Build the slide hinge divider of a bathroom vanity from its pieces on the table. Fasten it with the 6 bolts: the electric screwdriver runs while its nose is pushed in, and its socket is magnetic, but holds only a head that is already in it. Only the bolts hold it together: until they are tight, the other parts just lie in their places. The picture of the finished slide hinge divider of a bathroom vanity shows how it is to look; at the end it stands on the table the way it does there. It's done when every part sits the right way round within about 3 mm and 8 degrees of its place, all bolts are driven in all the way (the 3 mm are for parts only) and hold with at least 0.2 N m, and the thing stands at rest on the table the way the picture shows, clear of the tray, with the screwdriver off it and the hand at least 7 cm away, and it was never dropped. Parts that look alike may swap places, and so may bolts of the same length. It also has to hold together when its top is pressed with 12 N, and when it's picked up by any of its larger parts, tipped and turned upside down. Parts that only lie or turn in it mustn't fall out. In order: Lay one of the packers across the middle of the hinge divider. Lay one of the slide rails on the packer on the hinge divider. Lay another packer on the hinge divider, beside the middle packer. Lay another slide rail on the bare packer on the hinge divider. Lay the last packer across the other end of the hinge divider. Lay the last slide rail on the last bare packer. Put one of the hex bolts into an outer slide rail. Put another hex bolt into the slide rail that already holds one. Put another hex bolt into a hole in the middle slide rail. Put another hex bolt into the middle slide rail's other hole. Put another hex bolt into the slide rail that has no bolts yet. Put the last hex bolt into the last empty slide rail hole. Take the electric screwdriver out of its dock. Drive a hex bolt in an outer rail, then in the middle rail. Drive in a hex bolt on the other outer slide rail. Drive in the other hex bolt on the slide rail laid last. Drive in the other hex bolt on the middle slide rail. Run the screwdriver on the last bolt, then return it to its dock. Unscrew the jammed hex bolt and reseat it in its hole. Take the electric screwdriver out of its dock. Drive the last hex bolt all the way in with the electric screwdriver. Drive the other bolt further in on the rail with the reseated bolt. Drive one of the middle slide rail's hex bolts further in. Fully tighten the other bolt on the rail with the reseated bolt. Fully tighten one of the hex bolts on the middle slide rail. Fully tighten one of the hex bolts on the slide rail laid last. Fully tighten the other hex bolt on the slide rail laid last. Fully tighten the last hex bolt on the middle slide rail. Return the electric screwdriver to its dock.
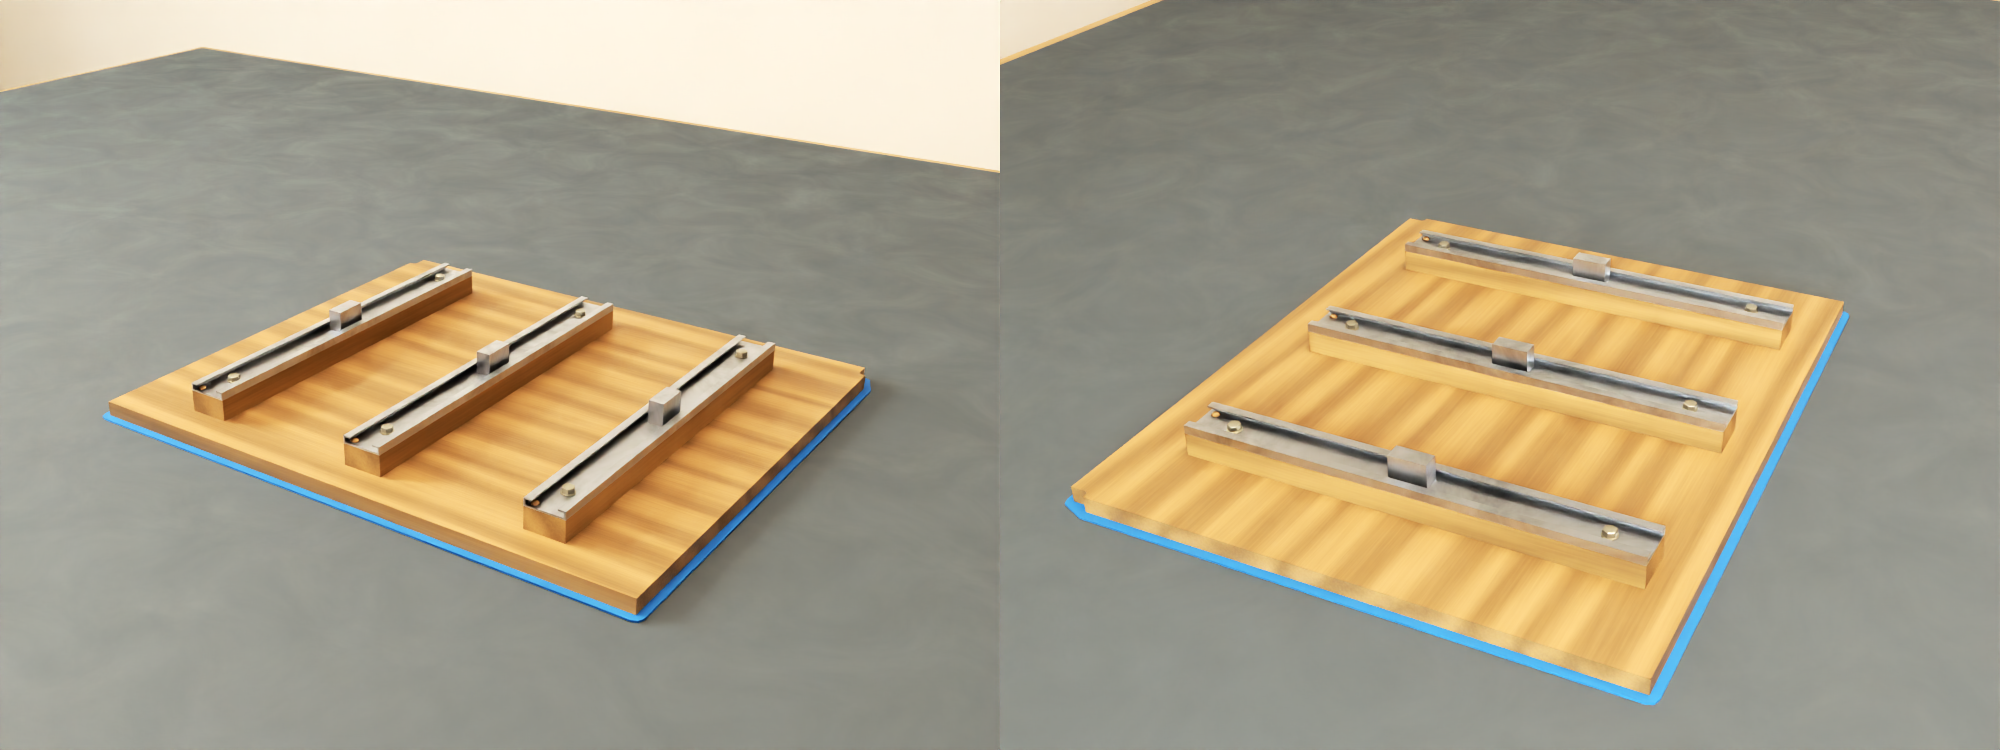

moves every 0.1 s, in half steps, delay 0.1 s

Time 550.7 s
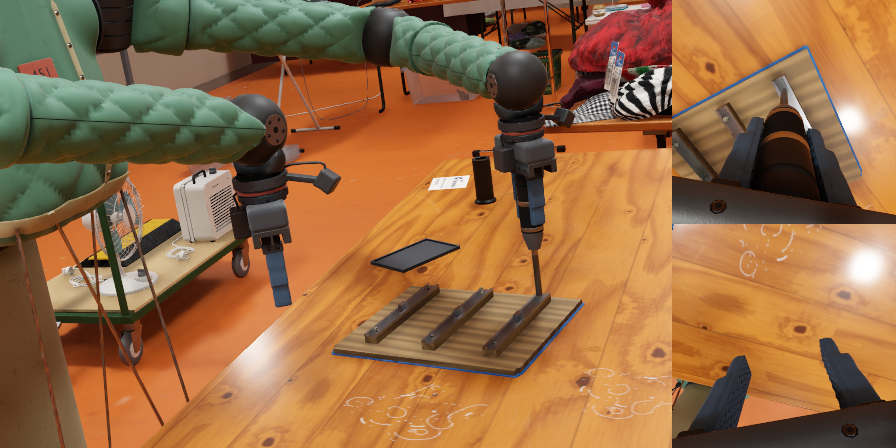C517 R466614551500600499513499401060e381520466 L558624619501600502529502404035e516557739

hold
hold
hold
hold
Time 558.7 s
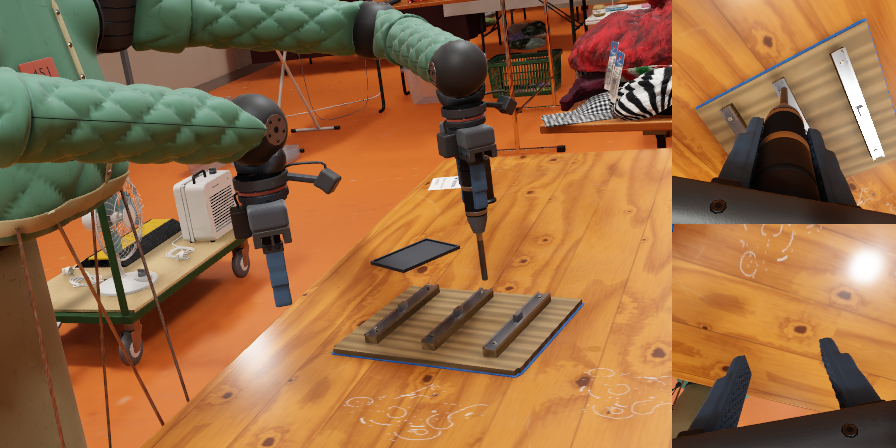C517 R466614552500600499513499401060e381520466 L539619633502600502529502404035e510555757

hold
hold
hold
hold
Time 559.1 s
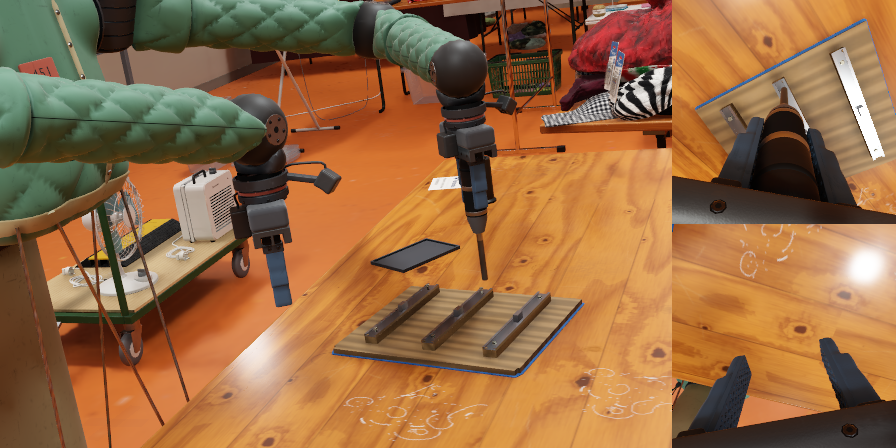C517 R466614552500600499513499401060e381520466 L539619633502600502529502404035e510555757

hold
hold
hold
hold
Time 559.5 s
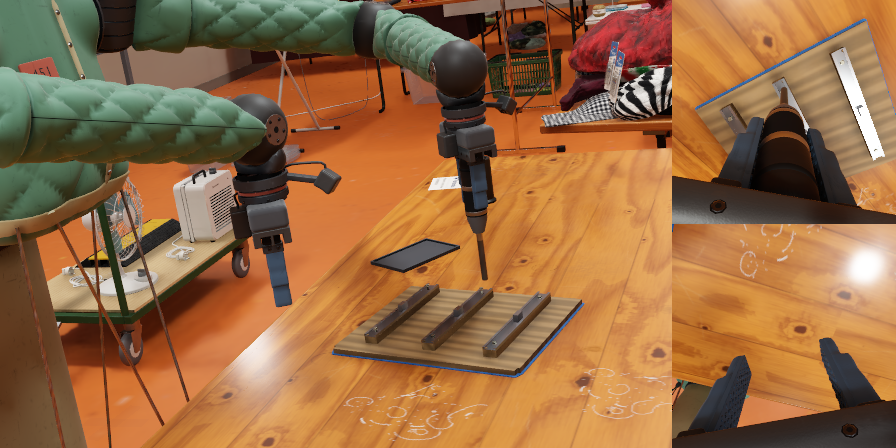C517 R466614552500600499513499401060e381520466 L539619633502600502529502404035e510555757

hold
hold
hold
hold
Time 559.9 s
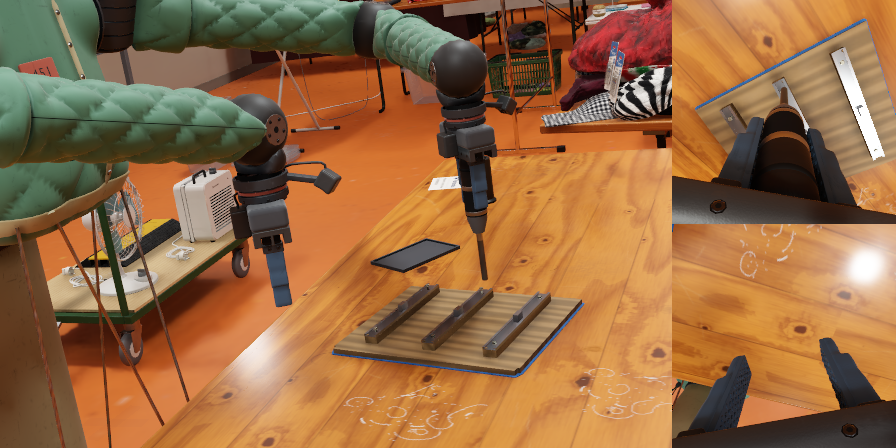C517 R466614552500600499513499401060e381520466 L539619633502600502529502404035e510555757

hold
hold
hold
hold
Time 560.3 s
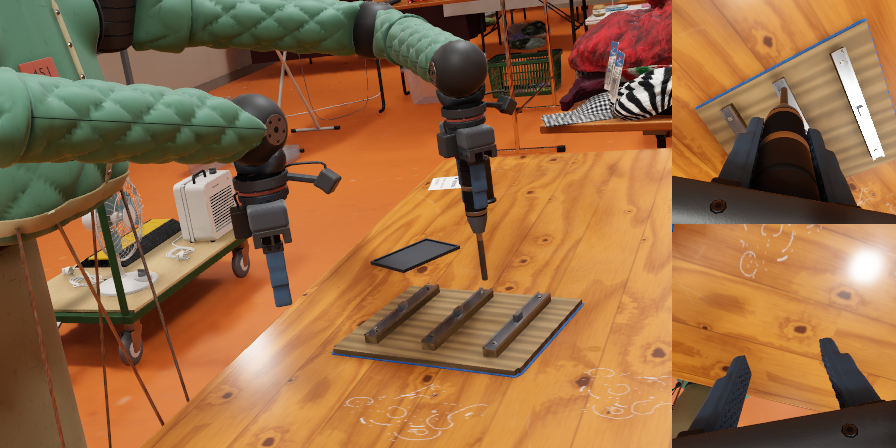C517 R466614552500600499513499401060e381520466 L539619633502600502529502404035e510555757

hold
hold
hold
hold
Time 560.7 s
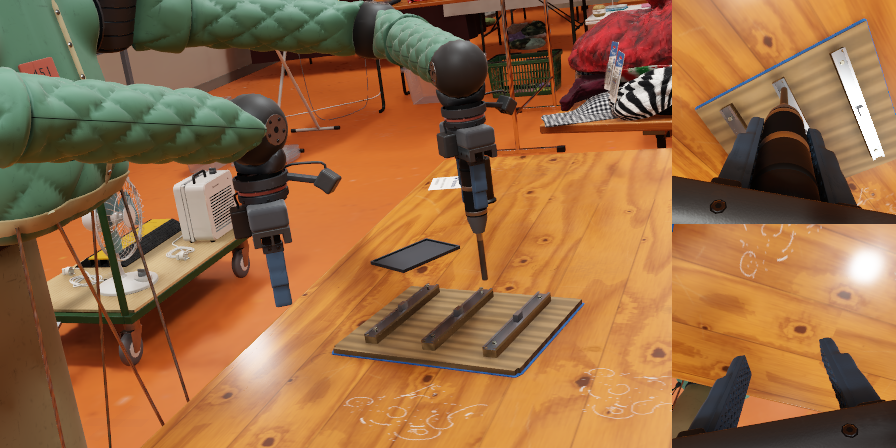C517 R466614552500600499513499401060e381520466 L539619633502600502529502404035e510555757

hold
hold
hold
hold
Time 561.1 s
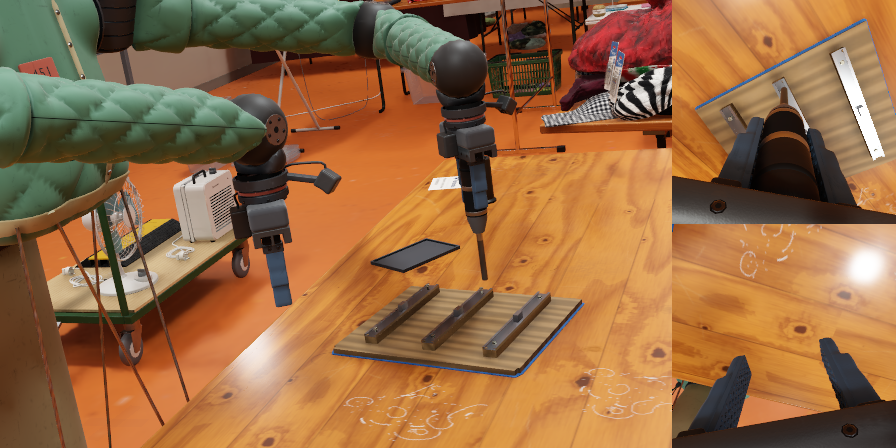C517 R466614552500600499513499401060e381520466 L539619633502600502529502404035e510555757

hold
hold
hold
hold
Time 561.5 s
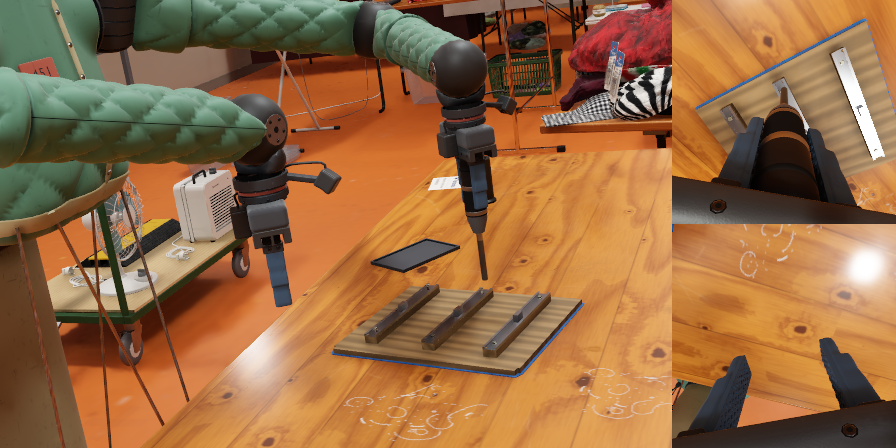C517 R466614552500600499513499401060e381520466 L539619633502600502529502404035e510555757

hold
hold
hold
hold
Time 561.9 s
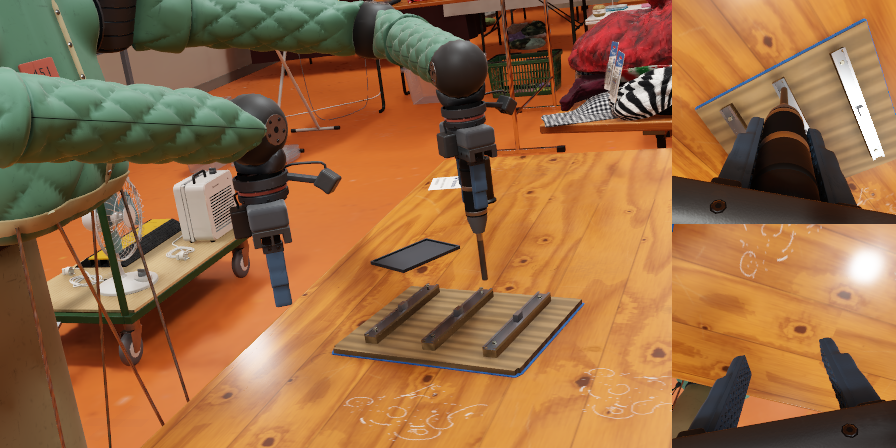C517 R466614552500600499513499401060e381520466 L539619633502600502529502404035e510555757

hold
hold
hold
hold
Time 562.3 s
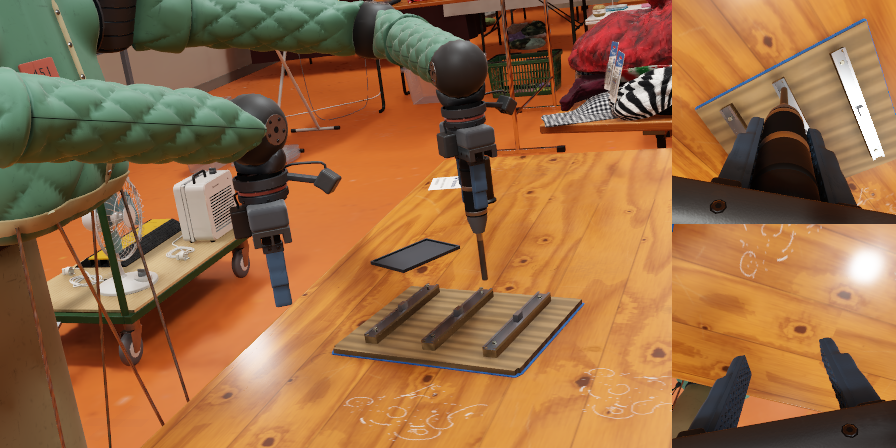C517 R466614552500600499513499401060e381520466 L539619633502600502529502404035e510555757

L496500500
L491504500
L489504501
L491502500
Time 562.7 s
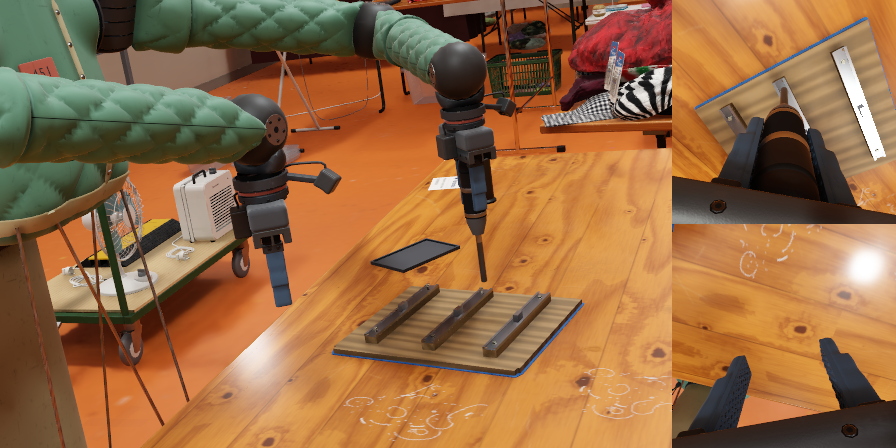C517 R466614552500600499513499401060e381520466 L538620633502600502529502404035e510556757

L494504501
L494504501
L496504500
L498502501
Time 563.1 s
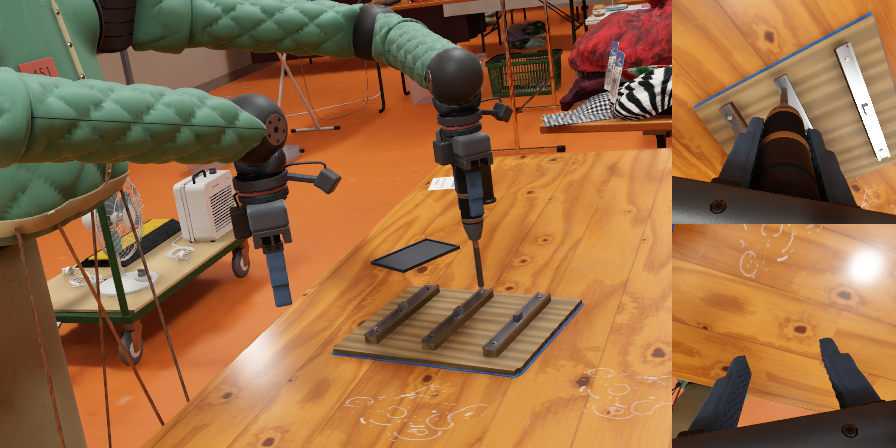C517 R466614552500600499513499401060e381520466 L537622633502600502529502404035e510556757

L500502500
L498500501
L498502501
L500504500
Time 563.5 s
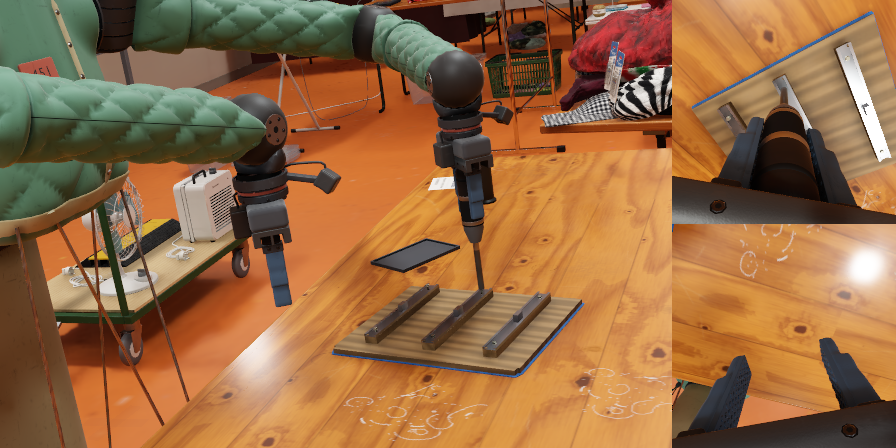C517 R466614552500600499513499401060e381520466 L537623633502600502529502404035e510557757

L499506498
hold
L497504499
L497504499
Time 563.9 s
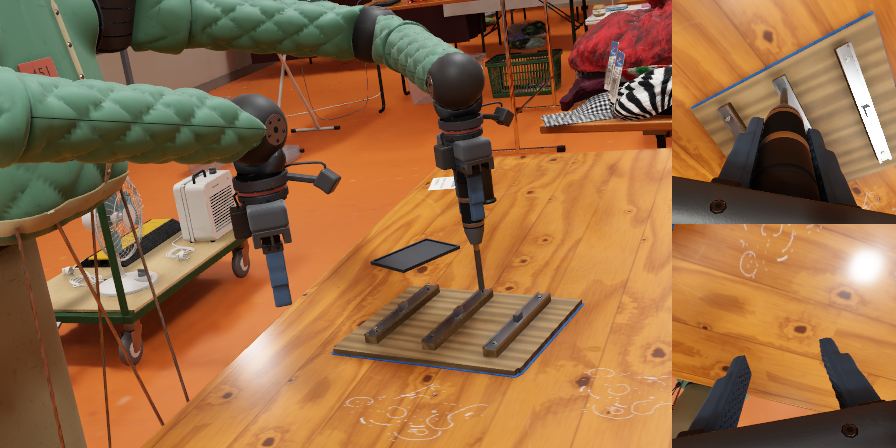C517 R466614552500600499513499401060e381520466 L537623633502600503529502404035e510557756

hold
L496504502
hold
L497506504
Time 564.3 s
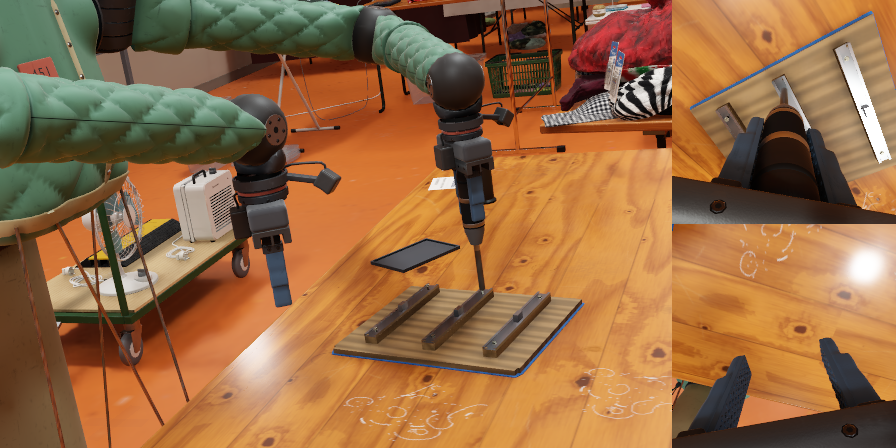C517 R466615552500600499513499401060e381520466 L538623633502600503529502404035e510557756

hold
hold
hold
L498506501
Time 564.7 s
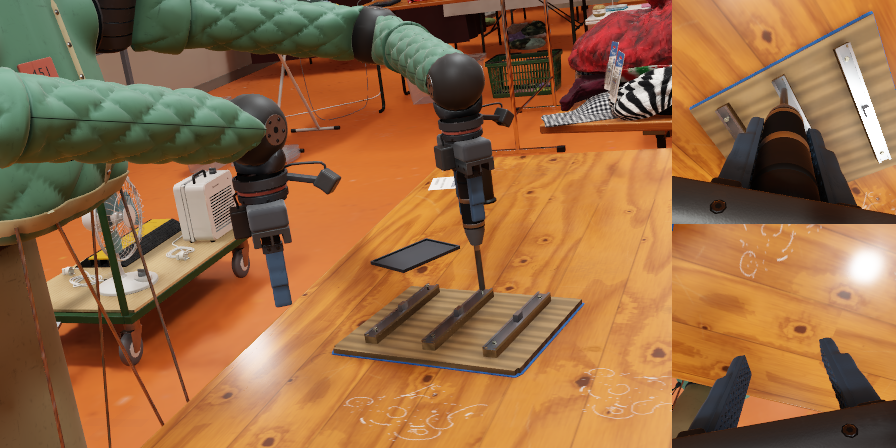C517 R466614552500600499513499401060e381520466 L538624633502600502529502404035e510557756

hold
L496506502
hold
L496508502
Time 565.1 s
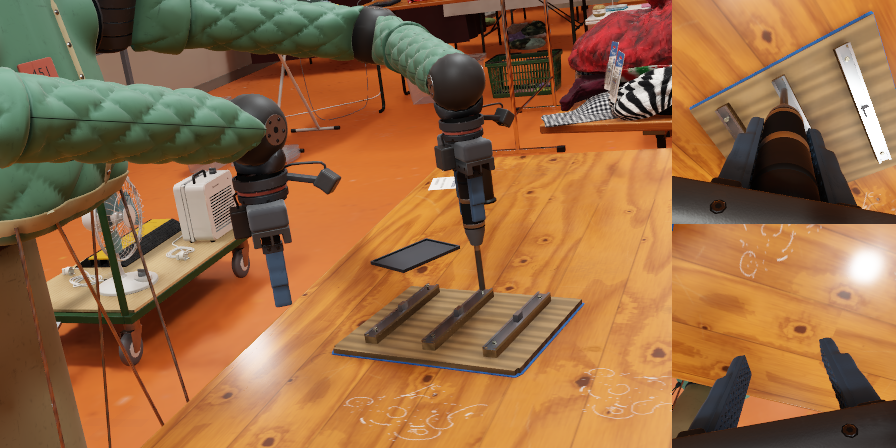C517 R466614552500600499513499401060e381520466 L538624633502600502529502404035e510557756

hold
hold
hold
L496510502
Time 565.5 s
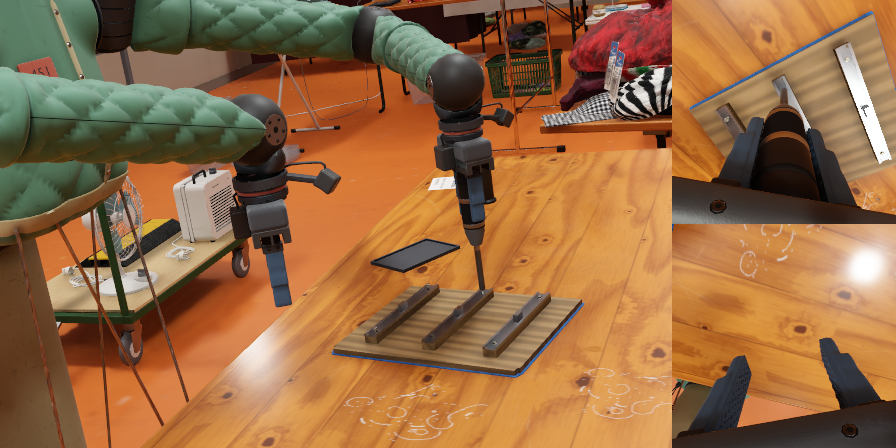C517 R466614552500600499513499401060e381520466 L538624633502600502529502404035e510558756

hold
hold
L498496501
hold
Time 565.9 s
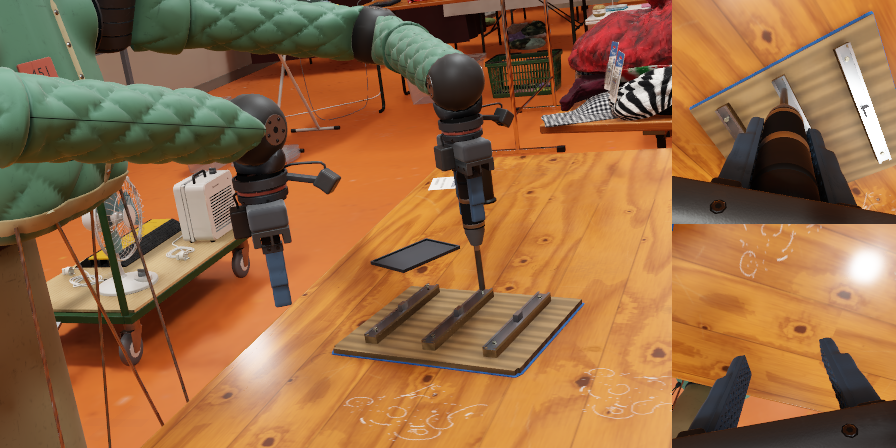C517 R466614552500600499513499401060e381520466 L538624633502600503529502404035e510558756

hold
L496502502
hold
hold
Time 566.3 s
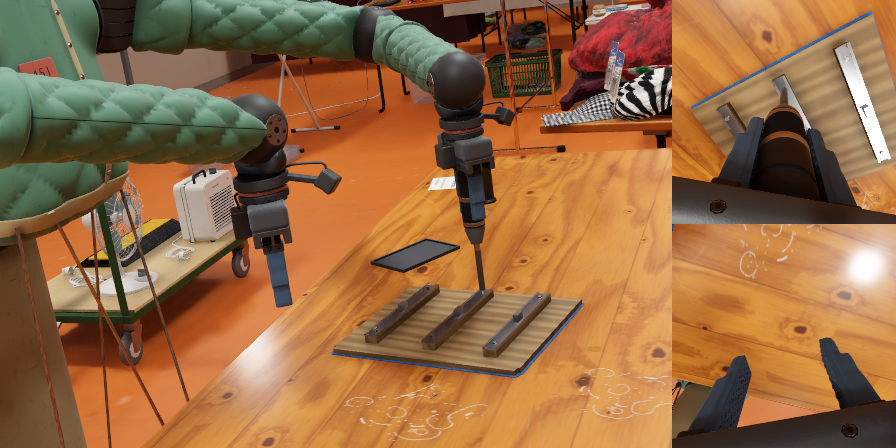C517 R466614552500600499513499401060e381520466 L538623633502600503529502404035e510557756

hold
hold
L496502502
L496504502
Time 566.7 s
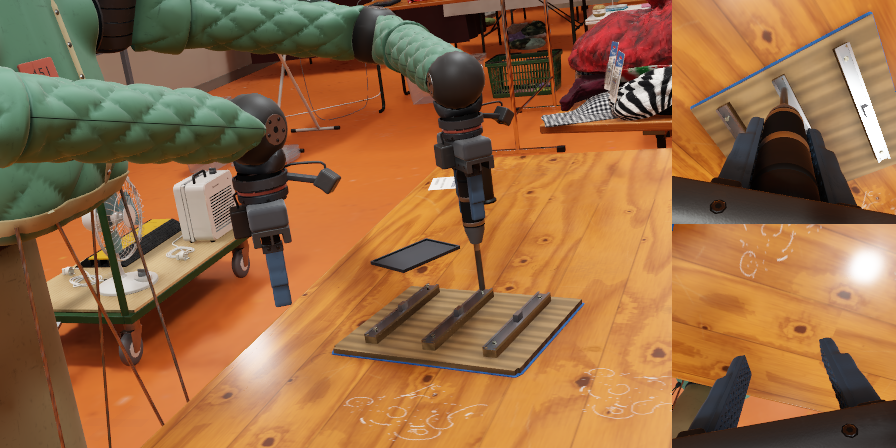C517 R466614552500600499513499401060e381520466 L538623633502600503529502404035e510557756

L496506502
L496506500
L496506500
hold
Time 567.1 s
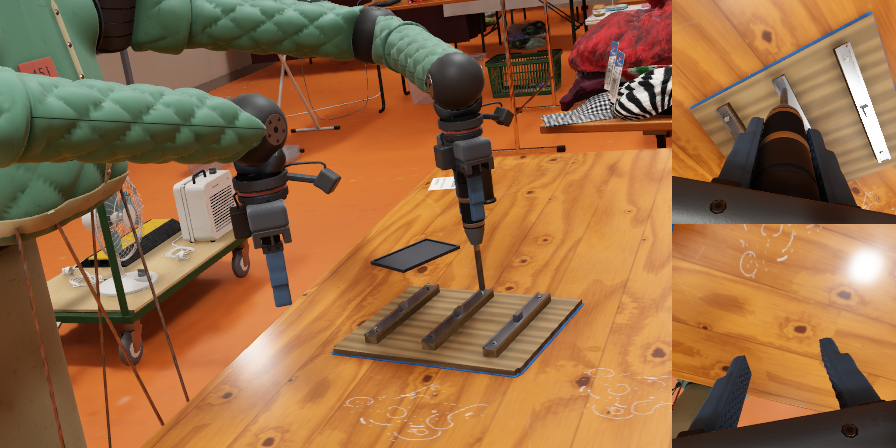C517 R466614552500600499513499401060e381520466 L537623632502600503529502404035e510558756

hold
hold
L496506502
hold
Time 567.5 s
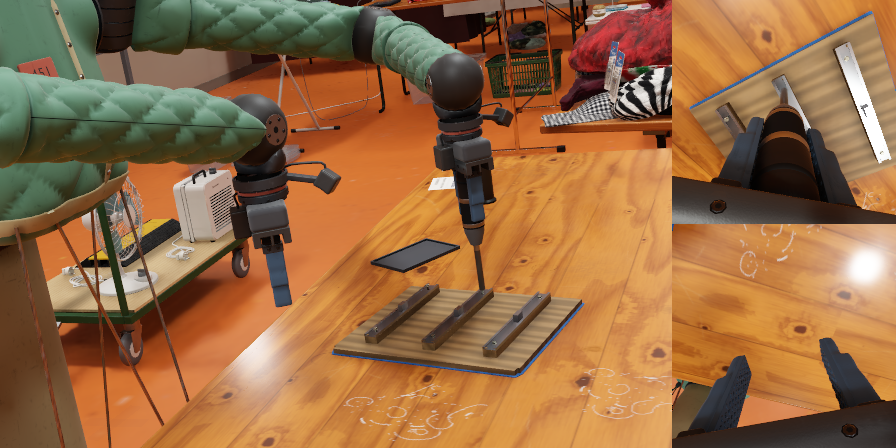C517 R466614552500600499513499401060e381520466 L537624632502600503529502404035e510558756

hold
L496506502
hold
hold
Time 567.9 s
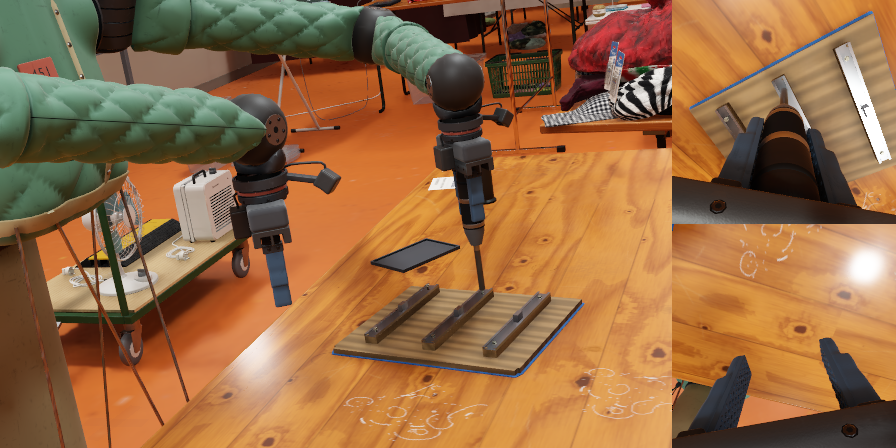C517 R466614552500600499513499401060e381520466 L537624632502600503529502404035e510558756

hold
L497508504
hold
hold
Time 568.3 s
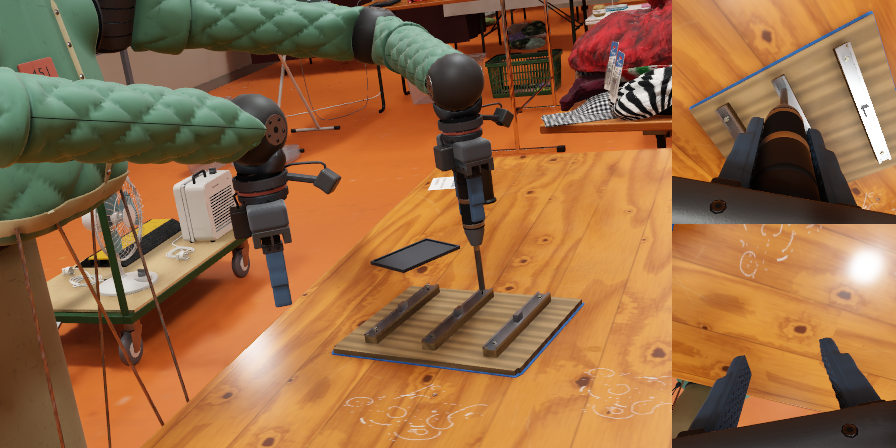C517 R466614552500600499513499401060e381520466 L538624633502600502529502404035e510558756

hold
hold
hold
L498496501
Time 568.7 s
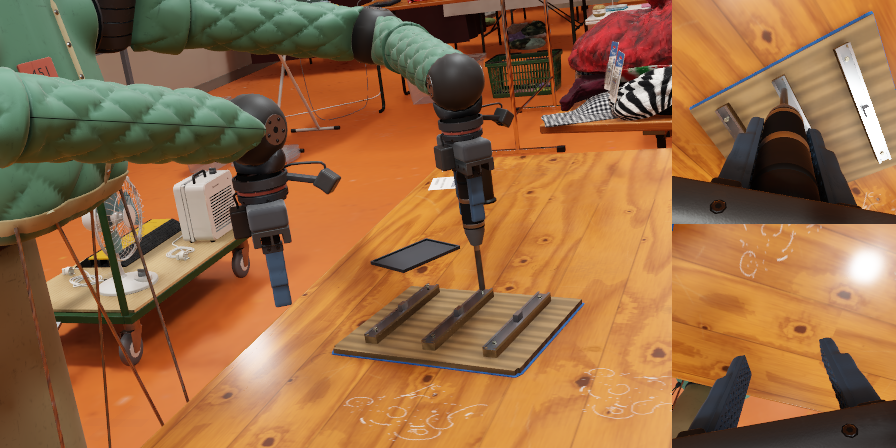C517 R466614552500600499513499401060e381520466 L538624633502600502529502404035e510558756

hold
hold
L496502502
hold
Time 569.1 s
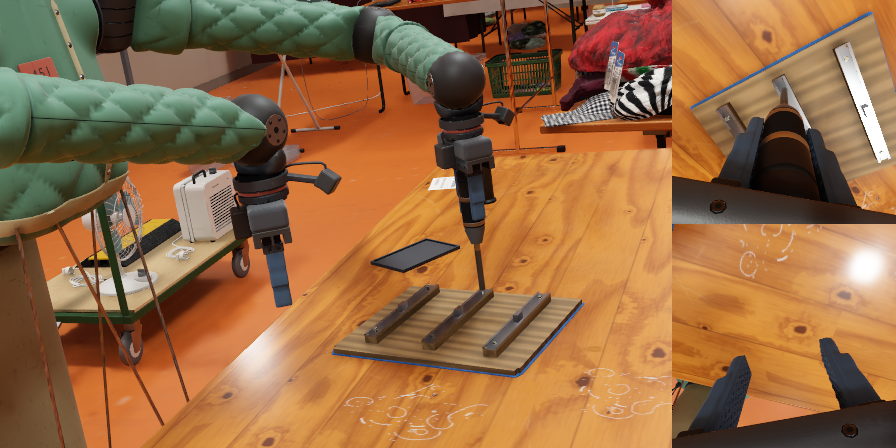C517 R466615552500600499513499401060e381520466 L538623633502600503529502404035e510558756

hold
hold
hold
L496502502
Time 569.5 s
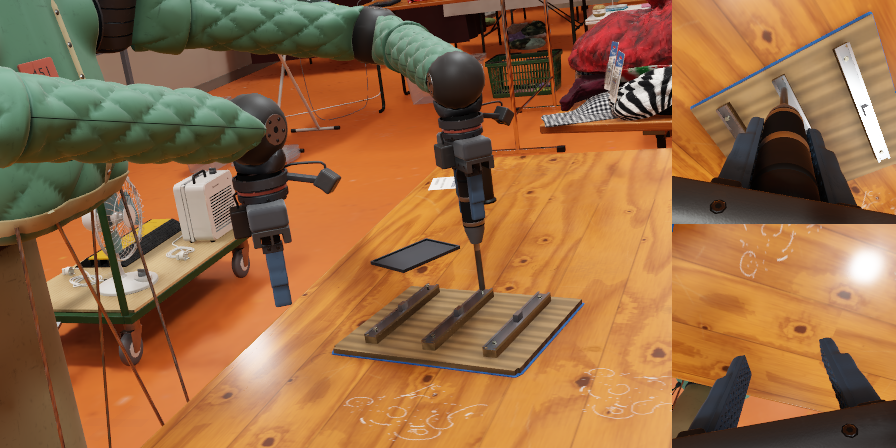C517 R466614552500600499513499401060e381520466 L538623633502600502529502404035e510557756

L496504502
hold
L496506502
L496506502
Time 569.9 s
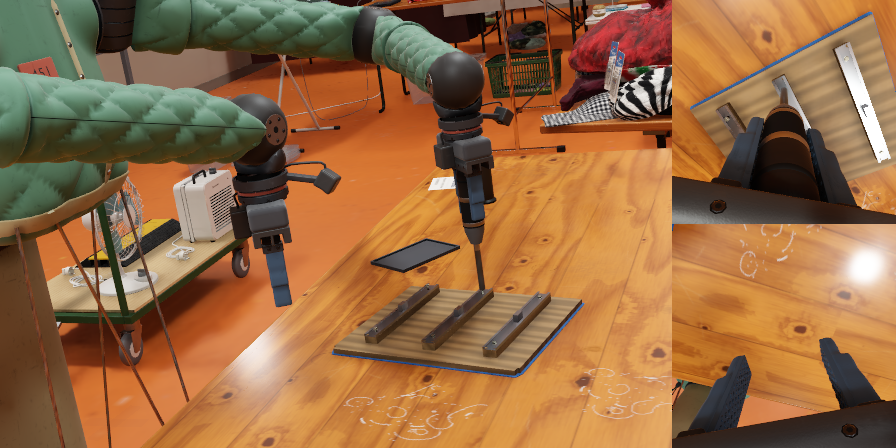C517 R466614552500600499513499401060e381520466 L538623633502600502529502404035e510558756

L496506502
L496506502
L496508502
hold
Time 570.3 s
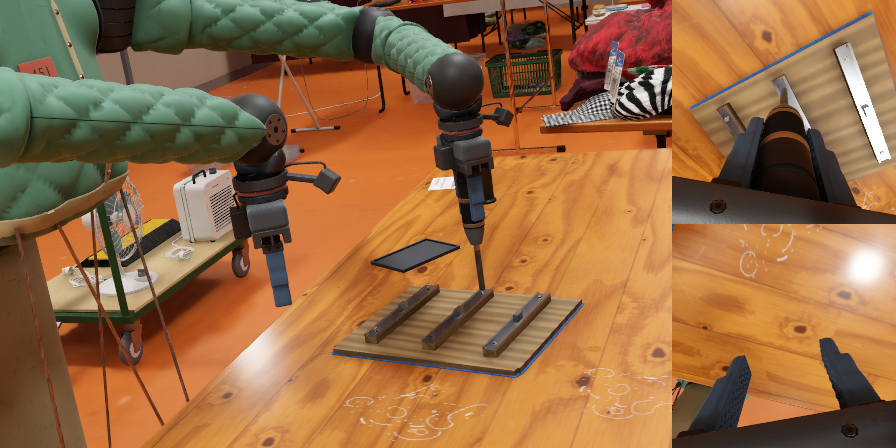C517 R466614552500600499513499401060e381520466 L538624633502600502529502404035e510558756

L498506501
hold
L496508502
hold
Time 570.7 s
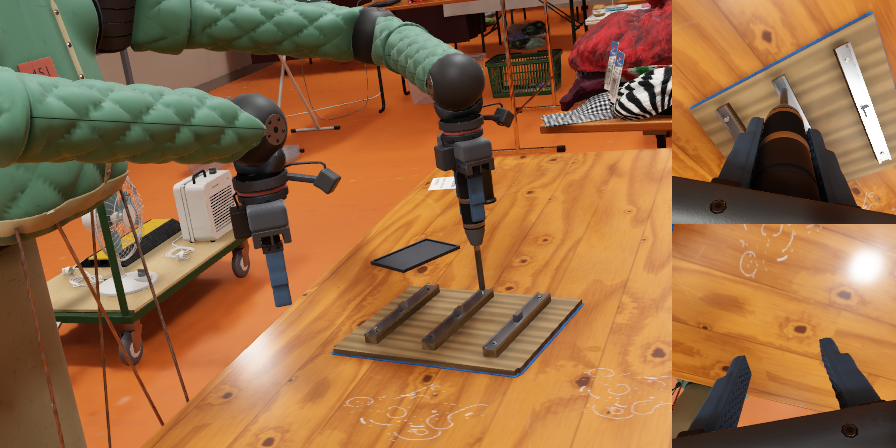C517 R466614552500600499513499401060e381520466 L538624633502600503529502404035e510558756

hold
hold
L496510502
hold
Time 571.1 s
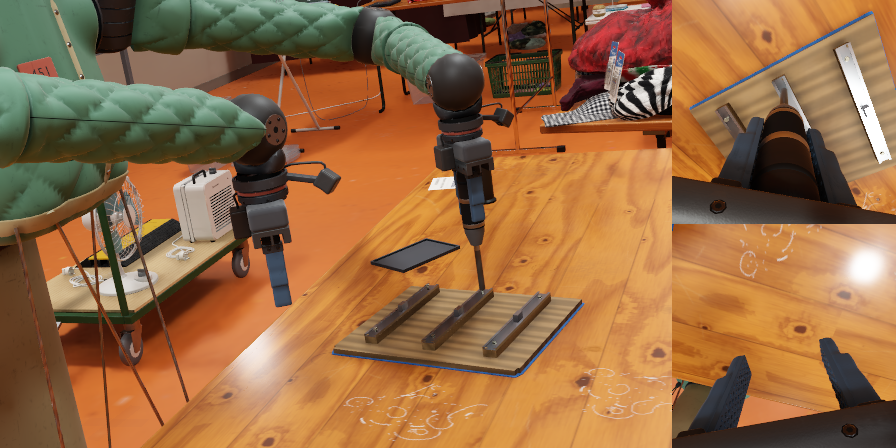C517 R466614552500600499513499401060e381520466 L538624633502600502529502404035e510558756

L498496501
hold
L496500502
hold
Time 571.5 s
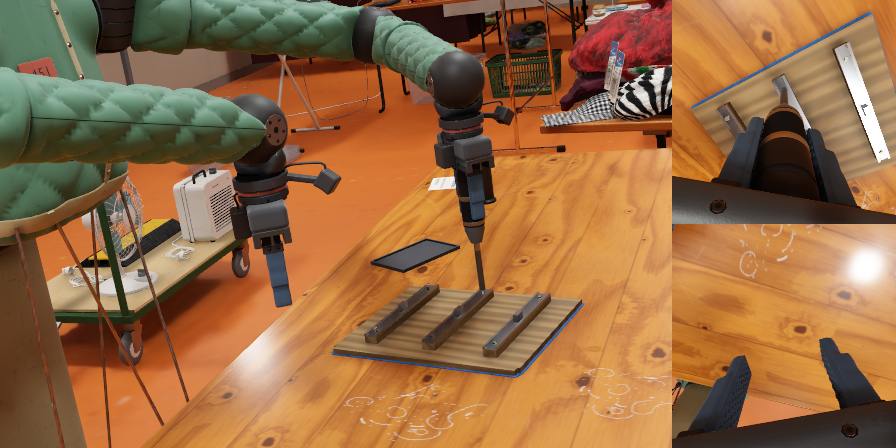C517 R466615552500600499513499401060e381520466 L538623632502600503529502404035e510558756

hold
hold
hold
hold
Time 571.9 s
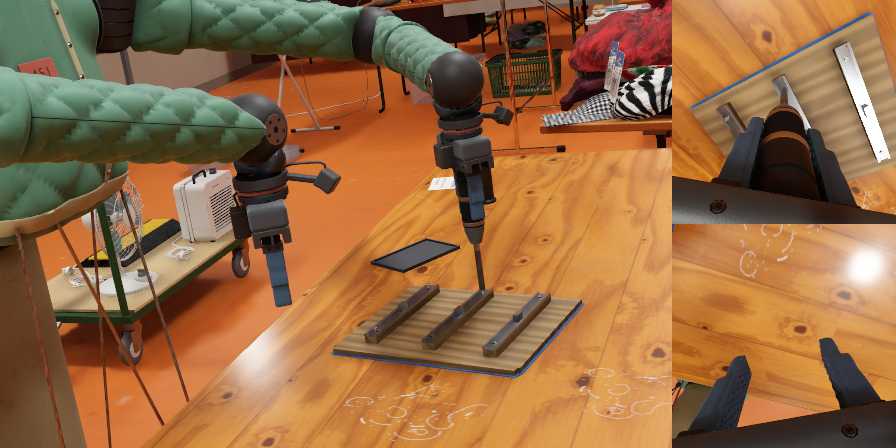C517 R466614552500600499513499401060e381520466 L538623633502600502529502404035e510558756

L496498502
L496488502
L497482504
L499478503
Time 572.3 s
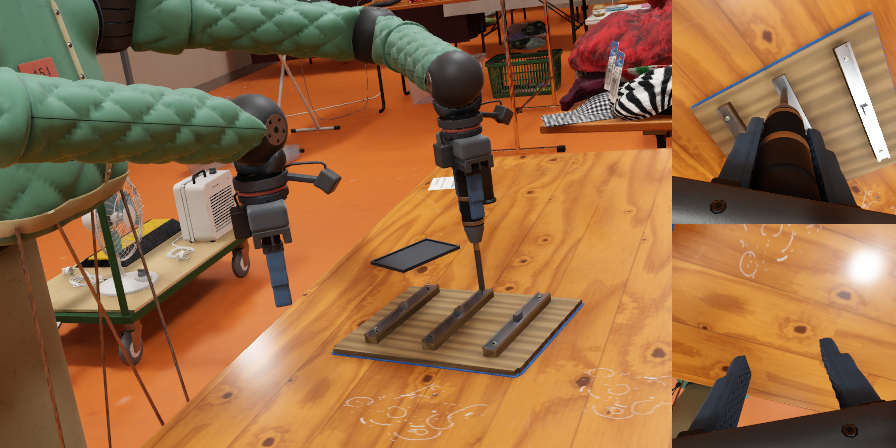C517 R466615552500600499513499401060e381520466 L537622633502600502529502404035e510557757

L501480502
L503482501
L504486503
L506492504
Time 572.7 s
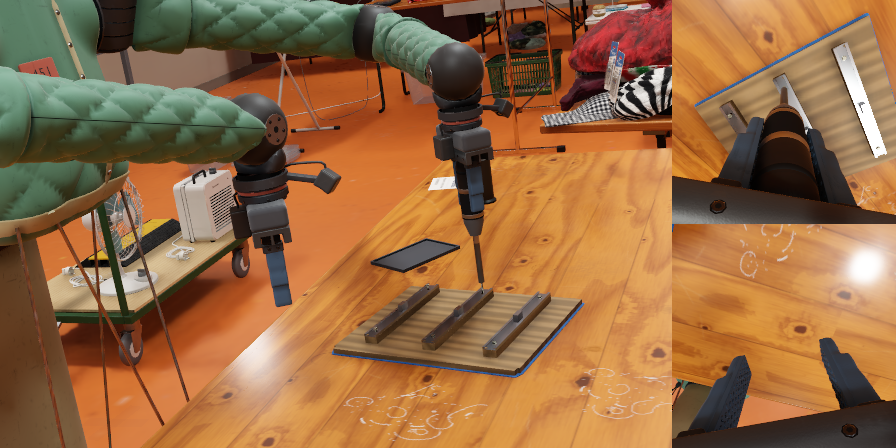C517 R466614552500600499513499401060e381520466 L538619633502600502529502404035e510556757

L506496504
hold
hold
L498494501
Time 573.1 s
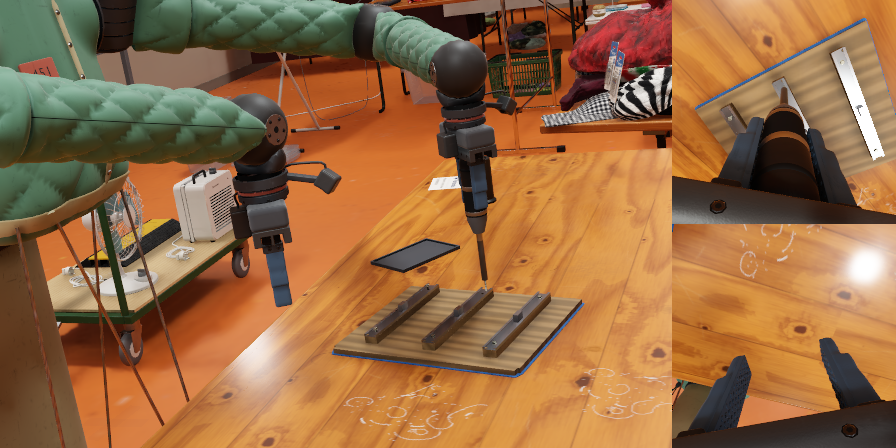C517 R466614552500600499513499401060e381520466 L539619633502600502529502404035e510556757

hold
hold
hold
hold
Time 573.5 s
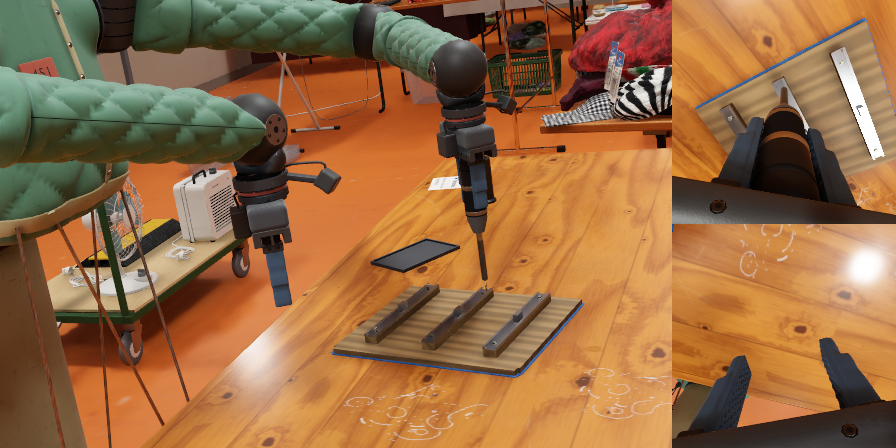C517 R466614552500600499513499401060e381520466 L539619633502600502529502404035e510556757

hold
hold
hold
hold
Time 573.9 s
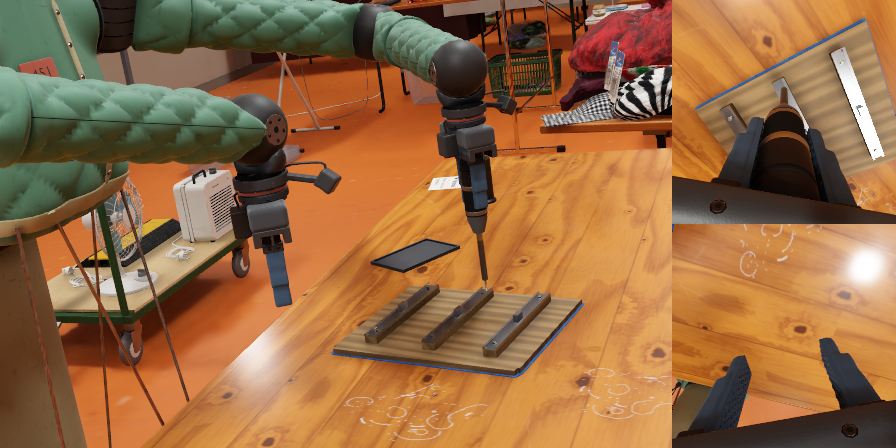C517 R466614552500600499513499401060e381520466 L539619633502600502529502404035e510556757

hold
hold
hold
hold
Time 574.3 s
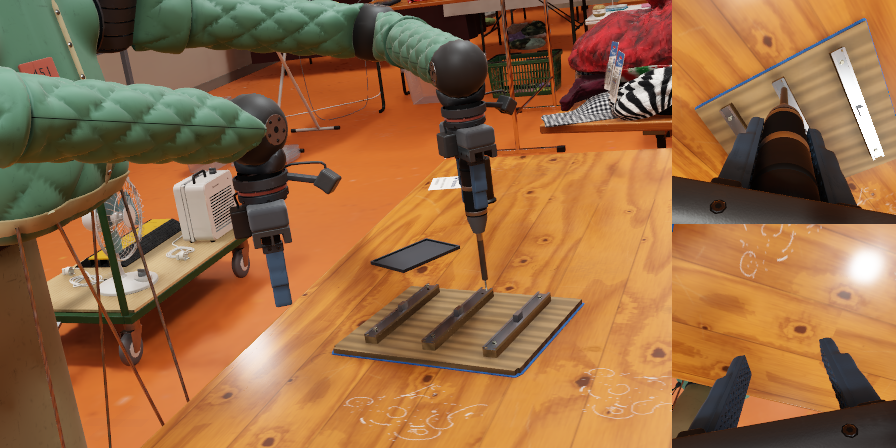C517 R466614552500600499513499401060e381520466 L539619633502600502529502404035e510556757

hold
hold
hold
hold
